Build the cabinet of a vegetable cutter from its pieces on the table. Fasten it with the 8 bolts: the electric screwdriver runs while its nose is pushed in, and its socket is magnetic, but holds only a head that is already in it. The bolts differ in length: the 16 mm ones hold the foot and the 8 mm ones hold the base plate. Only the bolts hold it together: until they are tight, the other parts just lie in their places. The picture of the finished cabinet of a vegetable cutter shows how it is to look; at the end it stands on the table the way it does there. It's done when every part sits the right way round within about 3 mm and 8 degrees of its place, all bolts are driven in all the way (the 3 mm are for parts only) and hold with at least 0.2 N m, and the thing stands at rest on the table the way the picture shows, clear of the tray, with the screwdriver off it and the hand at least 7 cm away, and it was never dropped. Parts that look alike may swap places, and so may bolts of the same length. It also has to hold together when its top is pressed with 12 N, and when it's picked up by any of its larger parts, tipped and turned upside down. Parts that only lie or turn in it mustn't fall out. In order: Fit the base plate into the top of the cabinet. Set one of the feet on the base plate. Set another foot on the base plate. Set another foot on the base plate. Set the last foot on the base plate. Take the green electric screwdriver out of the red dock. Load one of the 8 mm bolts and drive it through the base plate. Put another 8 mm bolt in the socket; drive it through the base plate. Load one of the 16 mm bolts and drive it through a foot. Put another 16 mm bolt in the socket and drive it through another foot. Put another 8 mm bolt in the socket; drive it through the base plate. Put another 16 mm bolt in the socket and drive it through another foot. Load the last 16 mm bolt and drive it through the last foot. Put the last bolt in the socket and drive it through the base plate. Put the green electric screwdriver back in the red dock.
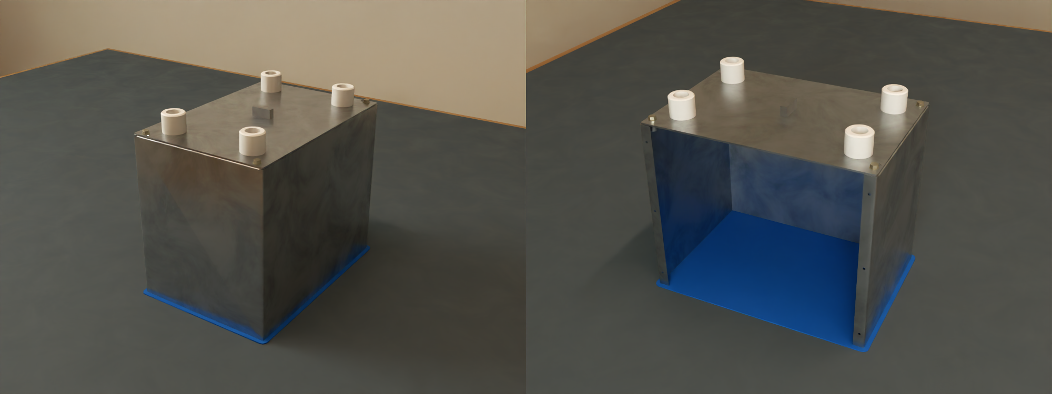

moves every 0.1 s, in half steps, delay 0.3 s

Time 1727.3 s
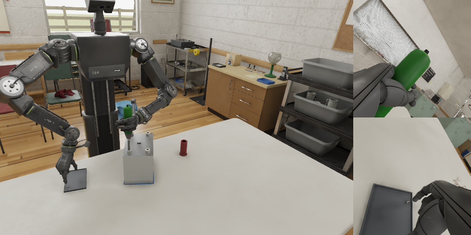C526 R389687465504598517478518404048t513498603i512580605m505536562r492534555l482533550e340586472 L448614466422490438438524574000t514454602i517436605m504463604r490450602l477450590e497620578

hold
hold
hold
hold
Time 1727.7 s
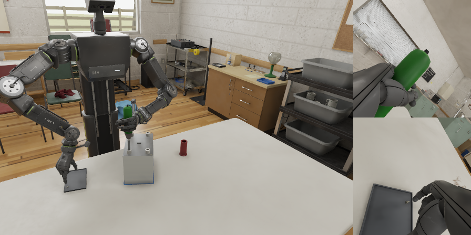C526 R389687465504598517478518404048t513498603i512580605m505536562r492534555l482533550e340586472 L448614466422490438438524574000t514454602i517436605m504463604r490450602l477450590e497620578

hold
hold
hold
hold
